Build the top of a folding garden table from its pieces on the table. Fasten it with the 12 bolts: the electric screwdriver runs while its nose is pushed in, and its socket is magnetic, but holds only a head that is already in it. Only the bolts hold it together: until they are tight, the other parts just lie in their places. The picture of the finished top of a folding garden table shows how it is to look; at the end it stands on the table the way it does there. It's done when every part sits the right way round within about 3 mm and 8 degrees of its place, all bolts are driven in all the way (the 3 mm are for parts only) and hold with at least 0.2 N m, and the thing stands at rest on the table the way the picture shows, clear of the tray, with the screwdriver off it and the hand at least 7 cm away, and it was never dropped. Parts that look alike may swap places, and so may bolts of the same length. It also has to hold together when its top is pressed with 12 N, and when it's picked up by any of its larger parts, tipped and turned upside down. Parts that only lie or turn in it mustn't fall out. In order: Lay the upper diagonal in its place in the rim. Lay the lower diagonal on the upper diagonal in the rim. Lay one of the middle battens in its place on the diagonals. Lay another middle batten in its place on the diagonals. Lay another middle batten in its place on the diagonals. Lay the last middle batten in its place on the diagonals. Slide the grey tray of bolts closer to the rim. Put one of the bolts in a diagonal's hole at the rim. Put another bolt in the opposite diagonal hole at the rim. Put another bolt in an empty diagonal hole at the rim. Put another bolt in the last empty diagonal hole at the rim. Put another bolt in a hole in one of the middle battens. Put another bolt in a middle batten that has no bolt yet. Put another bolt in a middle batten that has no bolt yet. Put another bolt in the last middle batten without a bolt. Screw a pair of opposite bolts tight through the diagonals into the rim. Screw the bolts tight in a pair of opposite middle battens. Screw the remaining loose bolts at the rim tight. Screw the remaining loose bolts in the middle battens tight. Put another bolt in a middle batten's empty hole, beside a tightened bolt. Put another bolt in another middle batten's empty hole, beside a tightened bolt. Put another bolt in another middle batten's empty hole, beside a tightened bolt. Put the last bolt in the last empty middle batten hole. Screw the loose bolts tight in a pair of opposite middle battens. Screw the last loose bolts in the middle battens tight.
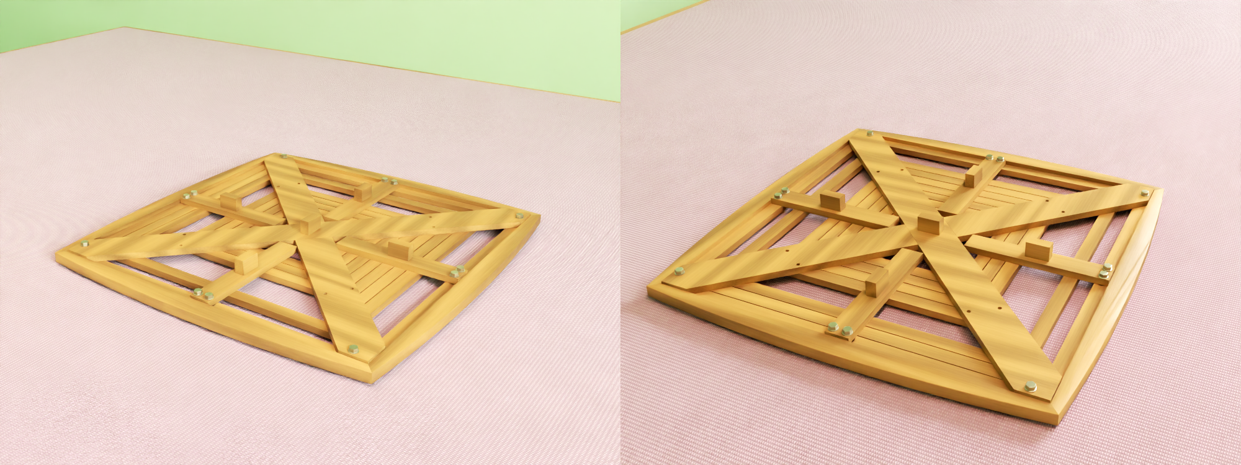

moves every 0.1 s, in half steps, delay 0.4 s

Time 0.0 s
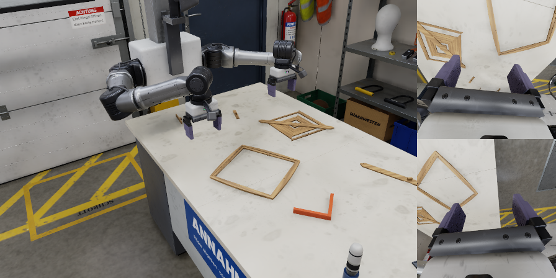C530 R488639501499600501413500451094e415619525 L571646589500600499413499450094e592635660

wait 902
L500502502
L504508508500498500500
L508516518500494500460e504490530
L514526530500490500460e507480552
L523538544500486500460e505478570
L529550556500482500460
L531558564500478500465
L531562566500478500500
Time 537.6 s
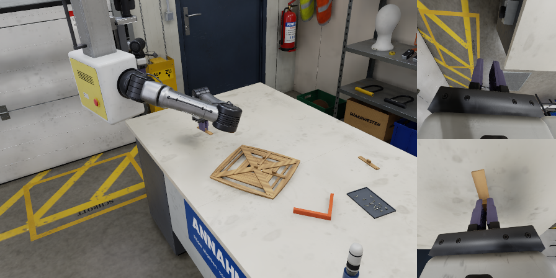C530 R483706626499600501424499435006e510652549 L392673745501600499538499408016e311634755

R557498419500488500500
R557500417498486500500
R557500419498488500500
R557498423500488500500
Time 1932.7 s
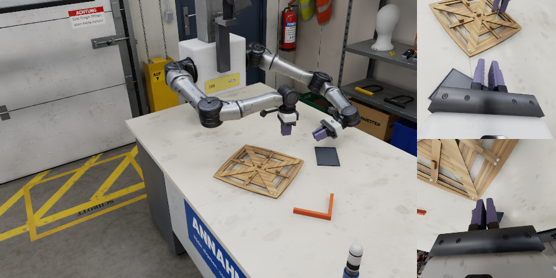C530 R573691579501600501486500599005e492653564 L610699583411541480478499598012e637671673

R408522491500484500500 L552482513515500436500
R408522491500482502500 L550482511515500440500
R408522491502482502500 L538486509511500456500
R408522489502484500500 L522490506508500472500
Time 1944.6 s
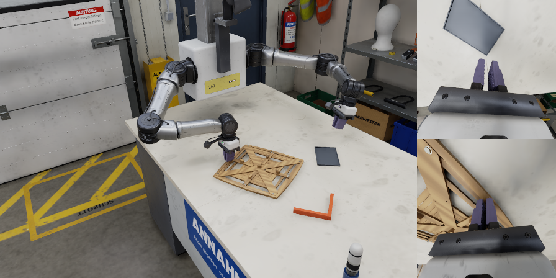C530 R512717574501600501449499586005e431665560 L634692589474596495477499597012e643648674

R500504498
hold
R498504500
hold
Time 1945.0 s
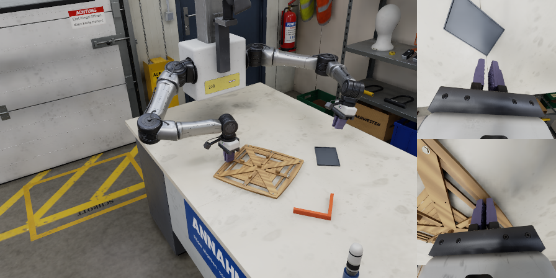C530 R512717574501600501449499586005e431665560 L634692589473596495477499597012e643648674

R498504502
R500504502
hold
R502504502
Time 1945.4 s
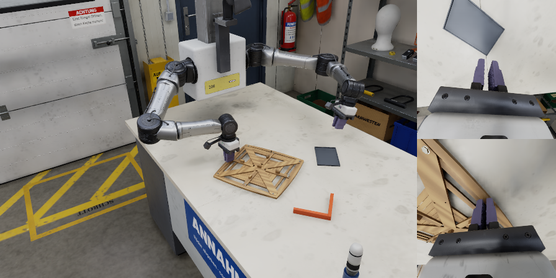C530 R512717574501600501449500586005e431665560 L634692589474596495477499597012e643648674

hold
R500504500500500500514
R500504500500500500507
hold
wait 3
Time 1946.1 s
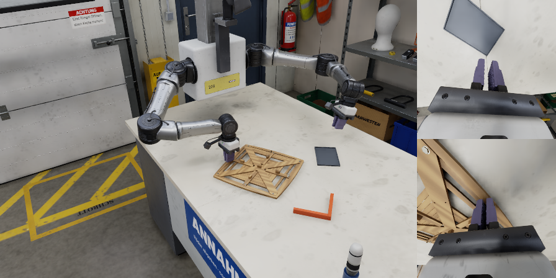C530 R512717574501600501449500586005e431665560 L634692589474596495477499597012e643648674

hold
R500496500
R500492500
R500482500
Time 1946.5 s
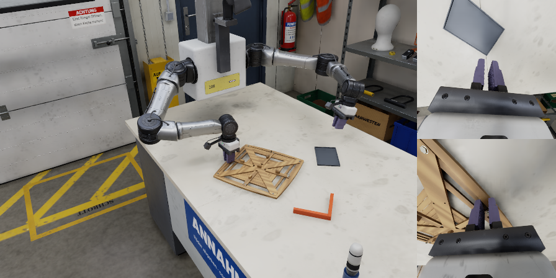C530 R512718574501600501449499586012e431665560 L634692589474596495477499597012e643648674

R500474500
R500468500
R500464500
R500468500
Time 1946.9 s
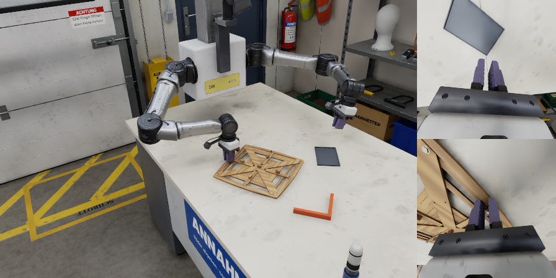C530 R512717574501600501449499586012e431665560 L634692589474596495477499597012e643648674

R500478500
R500488500
hold
hold
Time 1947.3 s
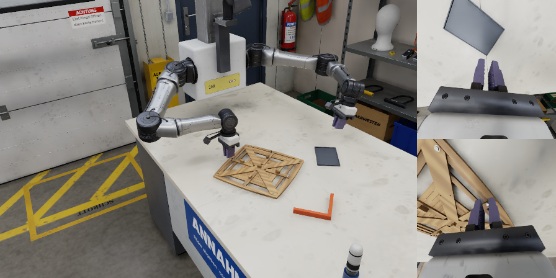C530 R512710574501600501449500586012e431662559 L634692589474596495477499597012e643648674

R500500500
hold
hold
hold
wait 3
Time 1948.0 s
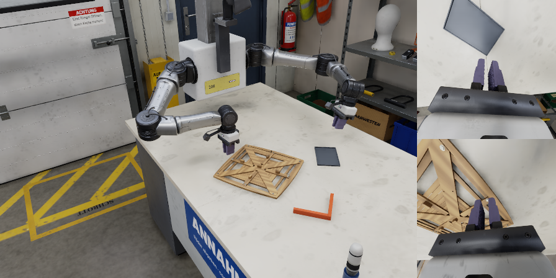C530 R512707574501600501449499586012e431660559 L634692589474596495477499597012e643648674

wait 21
R500500500500496500505 L496500496502498500505
R502500500500486500500 L488502490504488500500
R504502502500472500500 L476506478506474498500e494494480
R506504504500454500497e508492498 L457512465512456498500
R506504504500438500500 L441516453516440498500
R506502502500430500500 L435516445516432496497
R506504504500430500500 L433520445516430496500
R508504506500430500500 L433516445516430496500
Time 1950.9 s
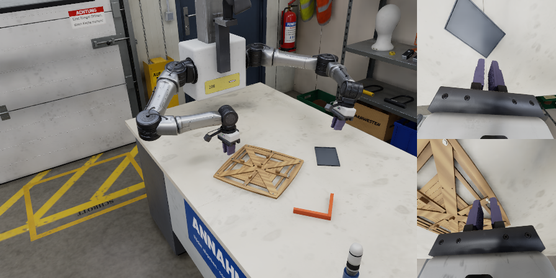C530 R513707574501600501440500580017e432660559 L632693586475597495467496594013e642647672

R508508506500434500500 L435518447514428496507
R506514502500450500500 L435516445512428494500
R504522502500468500500 L433518445512428496500
R502528502500486500500 L435518447510428496500e449498437
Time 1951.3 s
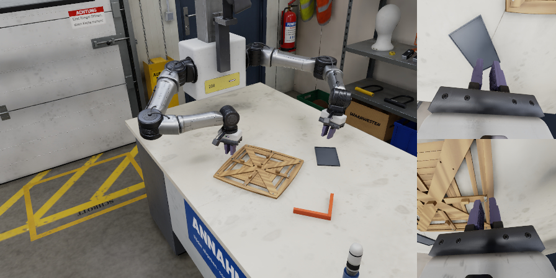C530 R514708575500600501409500540014e433659558 L618697575480598496427488567017e636647659

R500528500 L435518447510428494500
R500522500500500500500 L437516447508430494500
R500514500 L435518447508430494500
L435518447506430494500
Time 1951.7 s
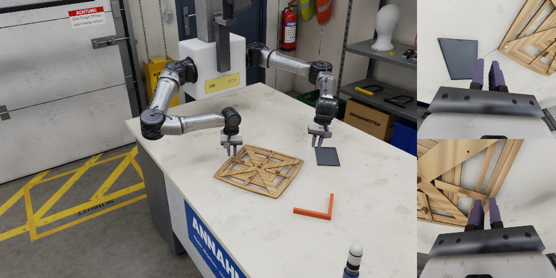C530 R515711576500600501400500503014e435659558 L604701563486599496402487517014e626649645

R498502500 L435516445504430494500
L435518447504430492500
L439520451504436494500
L455524463502450496500
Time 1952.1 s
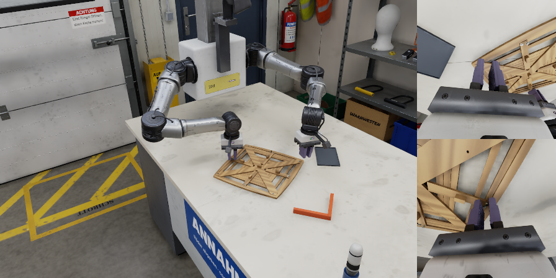C530 R515716576500600501400500501014e436662558 L590705552492600497407492463014e612650632

L472528476500468496500
L490532490500484498500
L498530498
L502522500
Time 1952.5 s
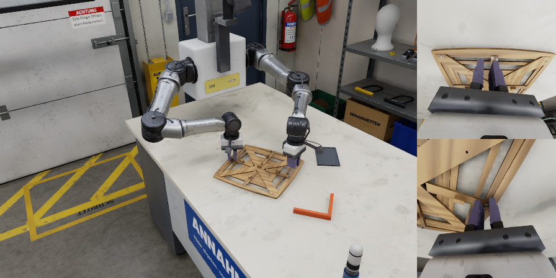C530 R515717576500600501400499501014e436662558 L576709541498600499437498422014e592652621

L500514500
hold
hold
hold
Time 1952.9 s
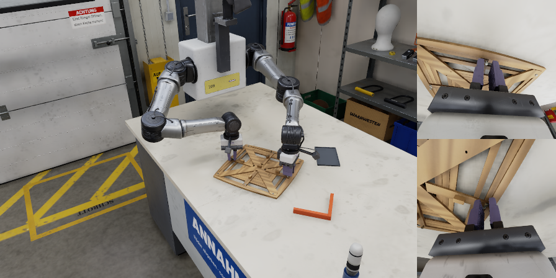C530 R515717576500600501400500501014e436662558 L572716538500600499451499413014e582656618

hold
hold
hold
hold
hold
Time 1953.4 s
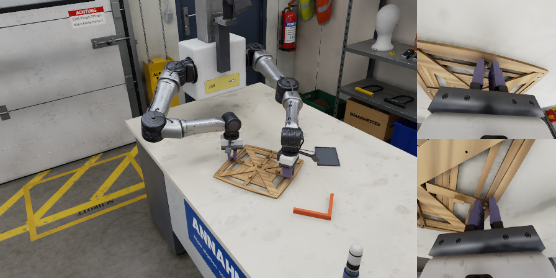C530 R515717576500600501400500501014e436662558 L572717538500600499450499413014e582657618

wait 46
R500500500500486500500 L500502498500486498500e498492498
R500500500500462500500e504490496 L500502498500458498500
R500502500500440500500 L500500500500434500500
R502502498500424500500 L500500500500420500500
R502504500500424500503 L500502500500414500500
R500502500500430500500 L500502500500414500500
R500502500500450500492 L500502500500414500500
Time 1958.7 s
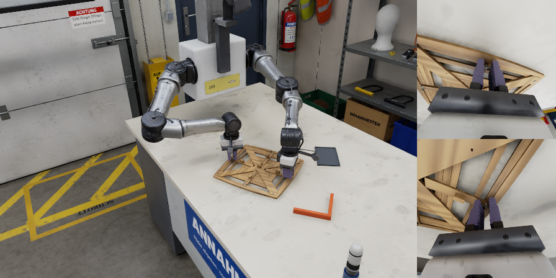C530 R515717576499600501401499488014e436661558 L572717538501600499463499407014e582656617

R500500500500478500500 L500502500500412500500
L500502500500416500503e498496500
R500500500 L500502500500424500500
R500502500 L500502500500446500492
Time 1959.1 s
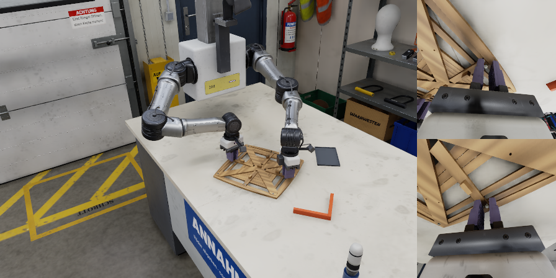C530 R514717576499600501422500437014e436659557 L572718539501600500525499403014e581657617

R500504500 L500502500500476500500
R500506500500524500500
R500506500500568500500
R500506500500598500500 L500502502
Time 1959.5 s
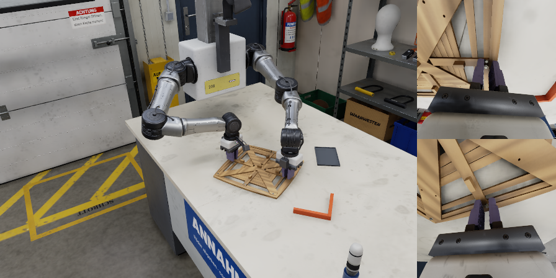C530 R514717575499600501429500430008e437658557 L571718539501600501578499437014e581656617

R500506500500606500500 L500504502
R500506500500606500500e498514504 L500506500500526500500
R500504500500608500500 L500506500500572500500
R500504500500608500500 L500506502500602500500
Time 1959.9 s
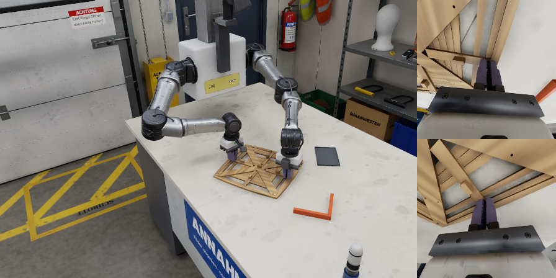C530 R515717576499600501410500457005e436661558 L571718539501600501584499446005e581657618

R500504500500608500500 L500506502500612500500
R500504500500608500500 L502506500500614500500
R500504500500608500500 L502506500500614500500e498496498
R500504500500608500500 L502506500500614500500
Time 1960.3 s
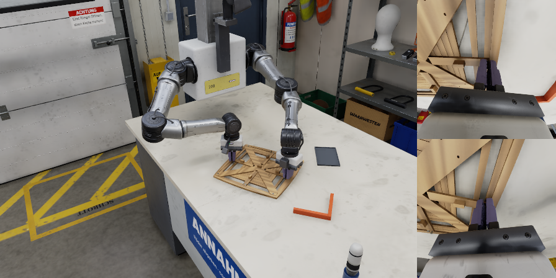C530 R515717576500600501403499525005e436663559 L571718539502600500568499427005e581657617

R500504500498608500500 L502506500500614500500
R500504500498608500500 L502506498498614500500
R502504500500606500500e498518506 L502506498498614500500
R502504500500606500500 L502506498498614500500
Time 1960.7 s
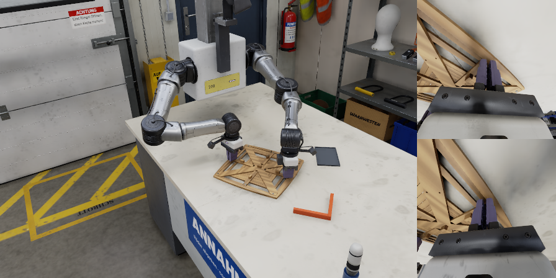C530 R516717576500600502452499587005e435667560 L572718539501600499490499401005e581657617

R500504500500608500500 L500506498498616498500
R500504500500608498500 L500506498498616498500e496496498
R500504500500608498500 L500506498500614500500
R500504498500608500500 L500506496500612500500
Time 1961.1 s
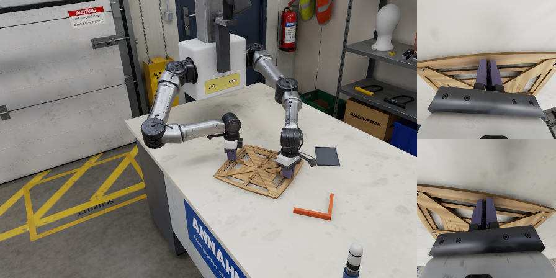C530 R516717575501600500529499596005e435672562 L572718538499600499418499443005e581657618

R500504498500606500500 L498506496498614500500
R500504498500606500500 L498506498498614500500
R500504498500608500500 L498506498500614500500
R500504498500606500500e502524508 L498506498500614502500e500498498
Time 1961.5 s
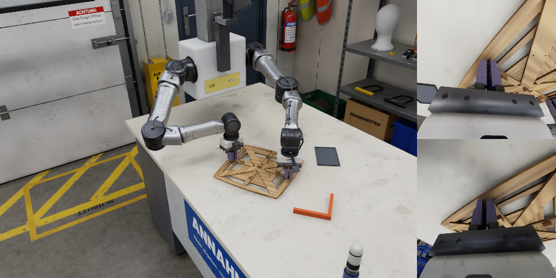C530 R516717575501600500590499544005e434676564 L572718537499600500403499525005e581656618

R498504498500606500500 L498506498500616502500
R498504498500582500500 L498506498498614500500
R498504500500542500500 L498506500498614500500
R498504500500512502512 L498506500500614500500
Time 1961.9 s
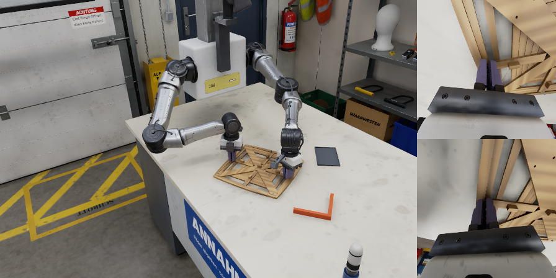C530 R515717574500600500594499466005e434682567 L571718537499600501455499589005e581657618

R498502500 L498506500500614500500
R498500500 L498506500500614500500e498498498
L498506500500614500500
R498498500500474500500 L498506500500590500500
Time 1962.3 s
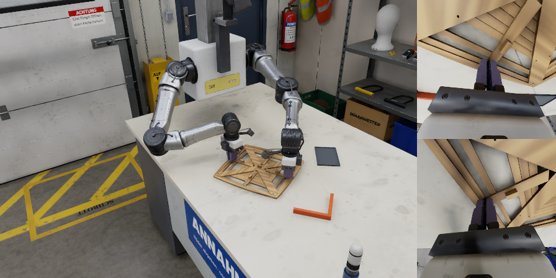C530 R515717574500600500560500420005e435685568 L570718538500600502549499587005e581657617

R500498500500428500500 L500506500500542502500
R500500498500398500500 L500504500500512502514
R500500498500390498500 L500504500500502500512
R500500500500386498500e496468488 L500502500
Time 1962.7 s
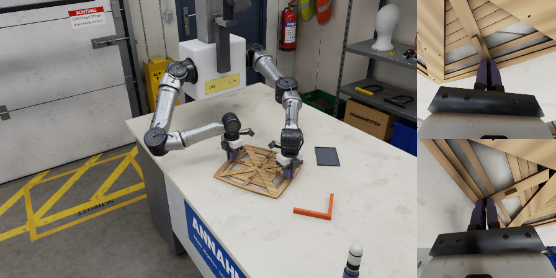C530 R515717574499600500562500421016e435685567 L570718538501600502597498523005e581656617

R500500502500386500500 L500500500
R500500500500388500500 L498500500498474500500
R500500500500388500500 L498500500498430500500
R500500500500388500500 L500500500500398500500
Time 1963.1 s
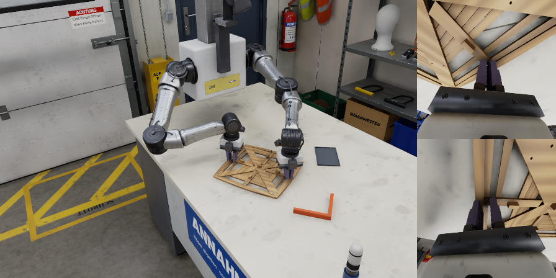C530 R515717574500600499597500475017e434681566 L570718538501600502599499512005e581657617

R500500500500388500500 L502500500500388500500e500496498
R500500500500388500500 L500500500500388500500
R500500500500388500500 L502498500500388500500
R500500500500388500500 L500500500500388500500
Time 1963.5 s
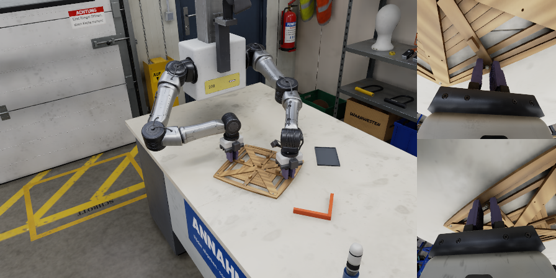C530 R516717575501600500582499557017e434675563 L570718538500600501593499536017e581656618

R500500500500388500500 L500500500500388500500
R500500500500386500500 L498500500500386500500e500496498
R498500500500386500500e502474492 L500500500500386500500
R500498500500388500500 L500498500500388500500
